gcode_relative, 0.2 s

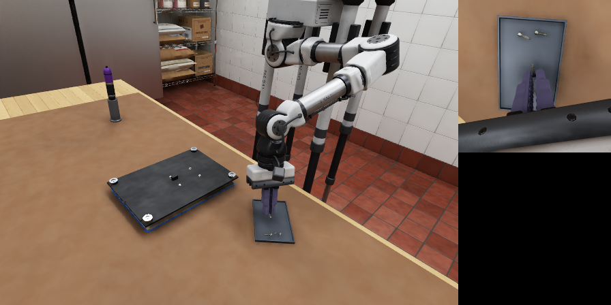R 647 335 34, 12 22 -97, 89 -45 1, 6. Base. Camera 1101 641 529, -59 -61 -52, -74 67 6

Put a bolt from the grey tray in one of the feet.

G91 G1 X-0.4 Y-1.3 Z5.1 A-0.8 B0.6 C0.5 S5.2
